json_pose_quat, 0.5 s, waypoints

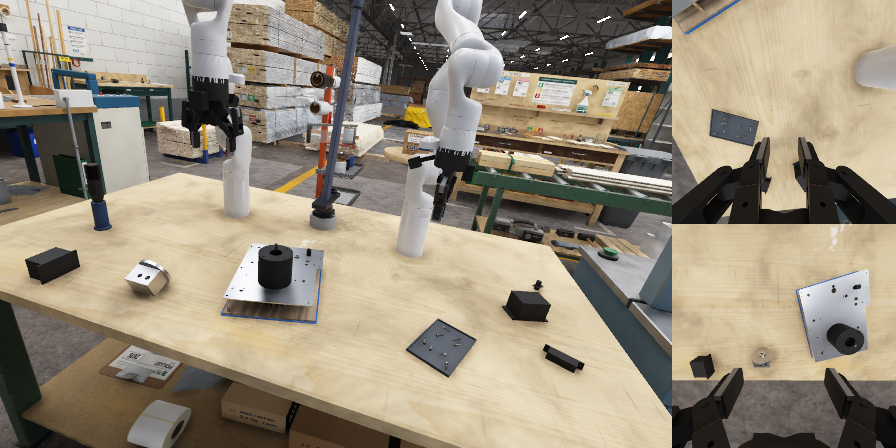R 432 -157 336, 0 0 -100, 0 100 0, 85. L 313 380 248, 0 -1 -100, -99 16 -1, 32. Camera 1110 328 501, -89 -22 -39, -28 95 10
{"right": {"position": [0.432, -0.157, 0.336], "rotation": [0.000, 0.000, -1.000, 0.001], "gripper": 0.085}, "left": {"position": [0.313, 0.380, 0.248], "rotation": [0.000, 0.646, -0.763, 0.004], "gripper": 0.032}}

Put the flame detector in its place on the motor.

{"left": {"position": [0.267, 0.461, 0.216], "rotation": [-0.002, 0.843, -0.538, 0.002]}}
